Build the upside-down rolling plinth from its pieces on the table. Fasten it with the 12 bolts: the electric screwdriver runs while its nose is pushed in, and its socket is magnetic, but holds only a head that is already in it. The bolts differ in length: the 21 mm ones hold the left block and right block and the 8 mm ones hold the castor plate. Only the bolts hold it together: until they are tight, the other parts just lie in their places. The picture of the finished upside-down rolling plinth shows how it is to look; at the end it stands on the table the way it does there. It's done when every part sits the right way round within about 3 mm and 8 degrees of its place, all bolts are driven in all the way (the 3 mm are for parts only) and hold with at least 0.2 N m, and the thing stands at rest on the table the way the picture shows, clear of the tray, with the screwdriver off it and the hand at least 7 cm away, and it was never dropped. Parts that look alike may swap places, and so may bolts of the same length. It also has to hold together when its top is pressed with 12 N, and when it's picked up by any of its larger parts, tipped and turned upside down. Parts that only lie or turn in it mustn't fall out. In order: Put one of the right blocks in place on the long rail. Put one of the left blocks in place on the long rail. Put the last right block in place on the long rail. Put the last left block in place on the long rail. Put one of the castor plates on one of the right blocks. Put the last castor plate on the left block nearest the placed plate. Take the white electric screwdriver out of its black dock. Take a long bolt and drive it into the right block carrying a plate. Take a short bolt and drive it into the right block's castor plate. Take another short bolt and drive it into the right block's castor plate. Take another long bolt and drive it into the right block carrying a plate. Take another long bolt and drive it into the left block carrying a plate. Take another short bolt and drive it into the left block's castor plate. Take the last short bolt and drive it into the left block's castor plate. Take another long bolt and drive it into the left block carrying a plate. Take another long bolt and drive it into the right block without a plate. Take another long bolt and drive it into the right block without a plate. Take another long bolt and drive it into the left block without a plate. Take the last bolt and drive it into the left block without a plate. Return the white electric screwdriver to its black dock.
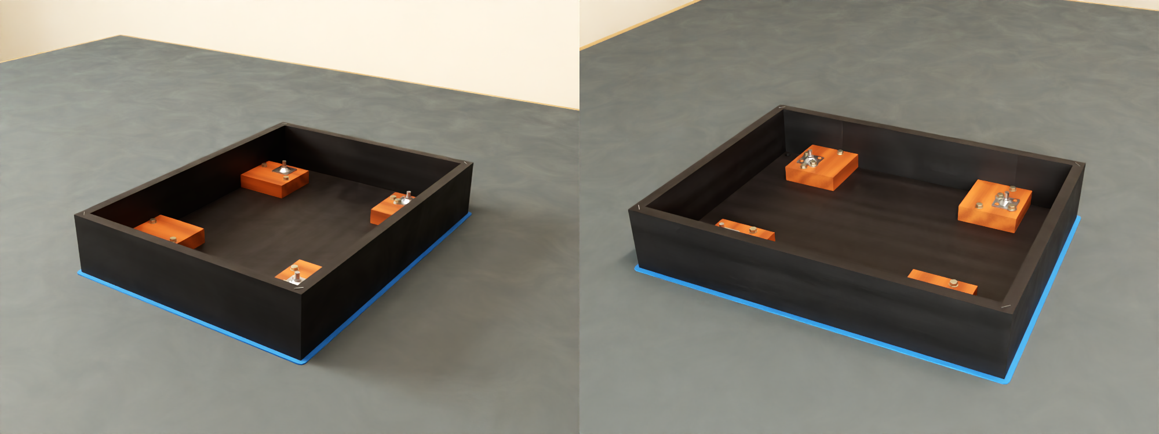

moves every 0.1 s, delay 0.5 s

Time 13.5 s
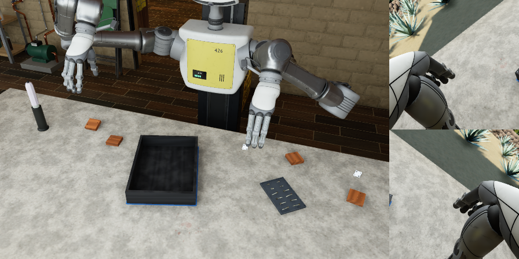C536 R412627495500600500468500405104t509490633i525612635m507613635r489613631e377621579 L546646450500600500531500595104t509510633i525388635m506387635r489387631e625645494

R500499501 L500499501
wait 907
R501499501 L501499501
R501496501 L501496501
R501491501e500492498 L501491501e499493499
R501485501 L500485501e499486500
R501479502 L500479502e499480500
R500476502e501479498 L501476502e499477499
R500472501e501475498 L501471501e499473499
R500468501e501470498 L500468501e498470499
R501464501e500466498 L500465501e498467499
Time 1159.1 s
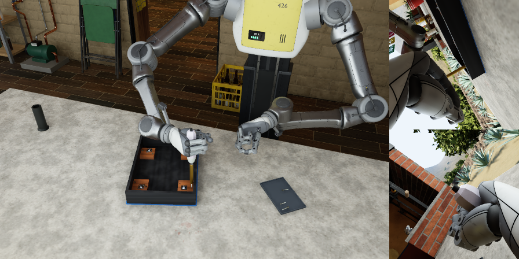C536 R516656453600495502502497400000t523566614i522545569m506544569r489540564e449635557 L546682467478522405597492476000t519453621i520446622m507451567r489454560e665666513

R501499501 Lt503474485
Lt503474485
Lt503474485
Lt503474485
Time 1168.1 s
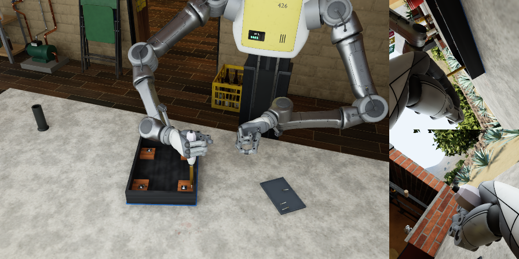C536 R516657453600495503502497400000t523566614i522545569m505543569r489540564e450635557 L546682467478523405597492476000t519453621i520446622m507451567r489454560e665666513

Lt503474485
Lt503474485
Rm500503497 Lt503474485
Lt503474485
Lt503474485
Lt503474485
Lt503474485
Lt503474485
Lt503474485
Lt503474485
L500499501t503474485e497513516
Rm499503497r499507494 Lt503474485e494525533
Lt503474485e491528541
Lt503474485e488525541
Lt503474485e485523541
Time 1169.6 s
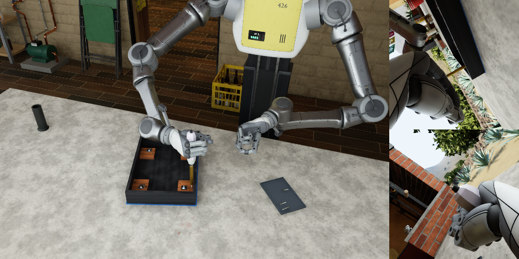C536 R516657453600495503502497400000t523566614i522545569m506544569r489540564e450635557 L546682467478523405597492476000t519453621i520446622m507451567r489454560e665666513

Lt503474485e486518533
L501499501t503474485
Rm501503497 Lt503474485
Lt503474485
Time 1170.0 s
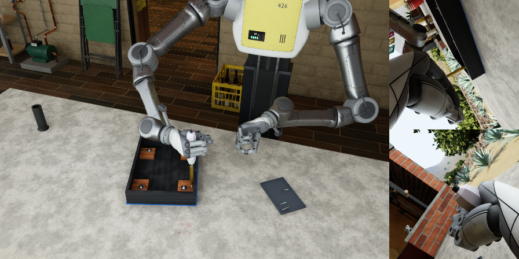C536 R516657453600495503502497400000t523566614i522545569m505544569r489540564e450635557 L545682467478523405597491476000t519453621i520446622m507451567r489454560e662676528

Rr500507493 Lt503474485
Lt503474485
Lt503474485
Lt503474485
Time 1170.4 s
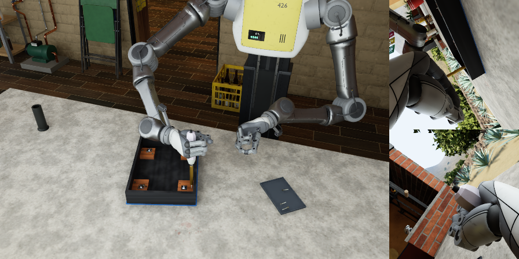C536 R516657453600495503502497400000t523566614i522545569m506544569r489540564e450635557 L545682467478523405597491476000t519453621i520446622m507451567r489454560e659681537

Lt503474485
Lt503474485
Lt503474485
Lt503474485
Lt503474485
Lt503474485
Rm499503497 Lt503474485
Lt503474485
Lt503474485
Rr499507493 Lt503474485
Lt503474485
Lt503474485
Rm501503497 Lt503474485
Lt503474485
Lt503474485
Lt503474485
Lt503474485
Lt503474485
Lt503474485
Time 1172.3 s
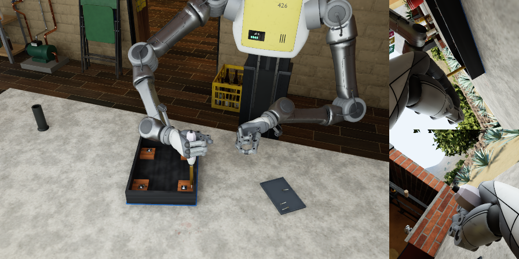C536 R516657453600495503502497400000t523566614i522545569m506544569r489540564e450635557 L545682467478523405597491476000t519453621i520446622m507451567r489454560e659681537

Lt503474485
Lt503474485
Ri500506494 Lt503474485
Lt503474485
Lt503474485
Rm499503496 Lt503474485
Lt503474485
L502500500501500500500t503477488i505521486m500500499r499499499
L507501496507501498500t503477488
L513503493514503497500t503476487i505521485
L518505489521504495500t502484491i503514490m500502503r500502503
Rm501503497 L522506487525505493500t500495497i501504497m500504507r501503507
L523506486527506492500t499506500i499494501m499502511r501505509
L524506485527506491500t499504501i499496502m499500507r501502508
Ri501506493 L523505485526505491500t499506501i499493502m500500504r500500505e517438449
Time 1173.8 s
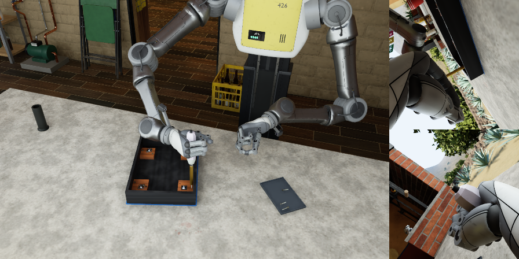C536 R516657453600495503502497400000t523566614i522545569m505543569r489540564e450635557 L546683466478527406596491475000t519453622i520446622m507451567r489453560e661679534

L523505485526505491500t499503501i499497501m500500502
L522505486526505491500t499504500i499496500m500500502
L521505487524504491500t500501500i500499500m500499502
L520506486523504490500t500503500i500497500e488454470
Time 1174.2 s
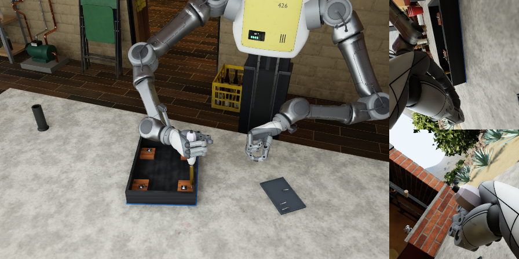C536 R516657453600495502502497400000t523566614i522545569m506543569r489540564e450635557 L556688460476561425593493464000t519456622i520443623m507454575r489457567e675656507

Rr500507494 L519507486523504490500t500501500i500499500m500499502
L518507487524505489500t499503500i499497500
Ri501506494 L517509487523505489500t500501500i500499500
L514514488520504491500t500502500i500498500
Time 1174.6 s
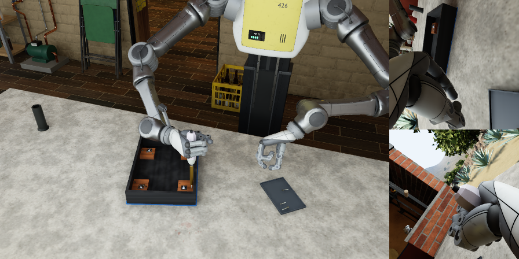C536 R516657453600495502502497400000t523566614i522544569m506543569r489540564e450635557 L565693455481586453590495456000t518461622i519438624m507454578r489456571e678631490

L511519490516503492500
L506521495510502495500
L502519499t500501500
Rm499503497 L501511501
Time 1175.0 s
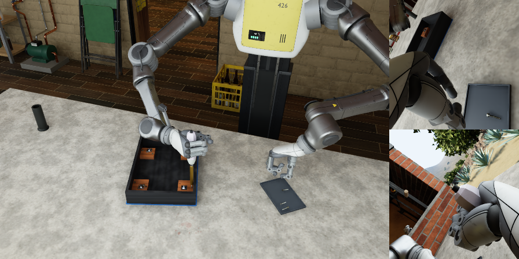C536 R516657453600495502502497400000t523566614i522545569m506544569r490540564e450635557 L574697451494599485586498449003t517463622i519435624m507453580r489456571e669621482

hold
Rr499507493
Rm500503497
hold
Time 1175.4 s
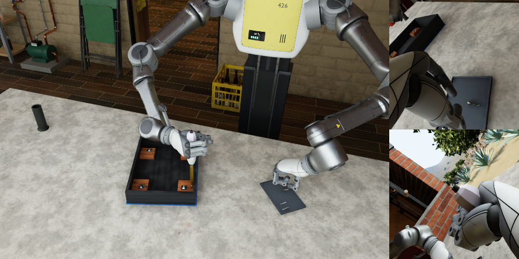C536 R516657453600495502502497400000t523566614i522545569m506544569r490540564e450635557 L578705448502600504584501445005t517464622i519434624m507453581r489456571e661624480

hold
hold
hold
hold
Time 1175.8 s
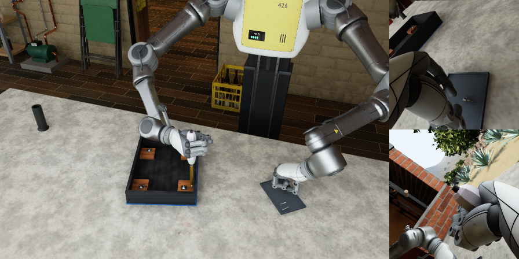C536 R516657453600495502502497400000t523566614i522545569m505544569r489540564e450635557 L578708448502600504584501445005t517465622i519434624m507453581r489456571e660626480

hold
Rm501503497
hold
hold
hold
hold
Rm500503497
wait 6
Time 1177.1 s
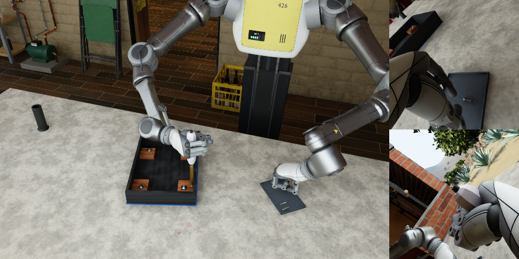C536 R516657453600495503502497400000t523566614i522545569m506544569r489540564e450635557 L578708448502600504584500445005t517465622i519434624m507453581r489456571e660626480

Rm499503497
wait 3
R501500501
R501503501
R500504501
R500504501m501503497
R501503501
R501502502
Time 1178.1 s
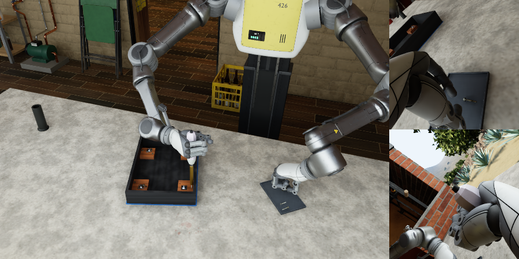C536 R516657453600495503502497400000t523566614i522545569m505544569r489540564e450635557 L578708448502600504584500445005t517465622i519434624m507453581r489456571e660626480

R501501502
R501502501
R502502501
R502503501
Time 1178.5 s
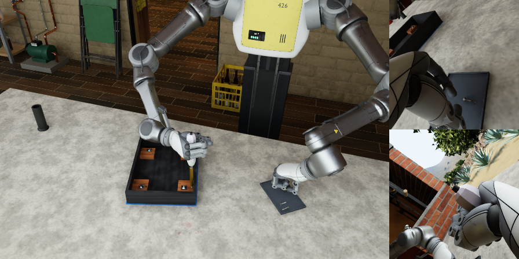C536 R516659453600495503502497400000t523566614i522545569m506544569r489540564e451636557 L578708448502600504584500445005t517465622i519434624m507453581r489456571e660626480

Ri500507494
R501502501
hold
Rm499503497
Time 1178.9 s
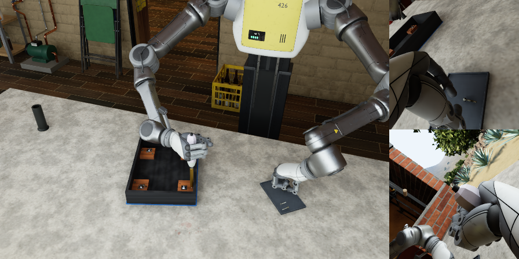C536 R516660453600495503502497400000t523566614i522545569m506544569r489540564e451637557 L578707448502600504584500445005t517465622i519434624m507453581r489456571e660626480

hold
hold
R500503501 L502502504
L505506510
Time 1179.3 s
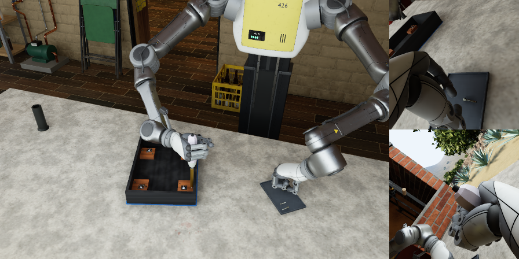C536 R517661453600496502502497400000t523566614i522545569m506544569r489540564e451637557 L578708448502600504584500445005t517465622i519434624m507453581r489456571e660626480

R500503502 L506510511
R500503502i501506493 L505512508
Rm500503497 L502509504
R500503501 L501504502
